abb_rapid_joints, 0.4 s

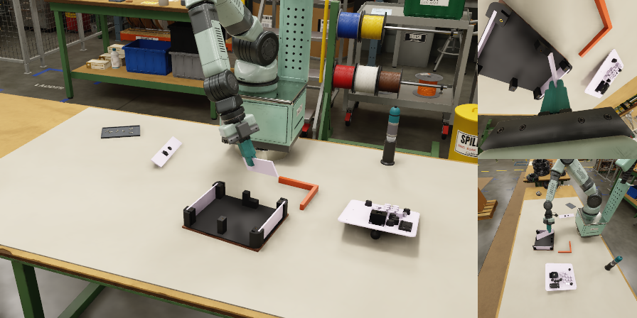R joints 24 41 36 123 7 17 -48, 410 98 169, 6 42 -90, -72 65 26, 2. Camera 1645 509 829, -84 -31 -45, -34 94 0
MoveAbsJ [24.1,41.2,35.8,122.6,6.6,17.0,-48.2], vmax, fine, tool0;
g_MoveTo 2.4;

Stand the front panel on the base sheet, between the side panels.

MoveAbsJ [12.7,36.9,24.9,123.9,-3.5,18.5,-49.1], vmax, fine, tool0;
g_MoveTo 0.0;
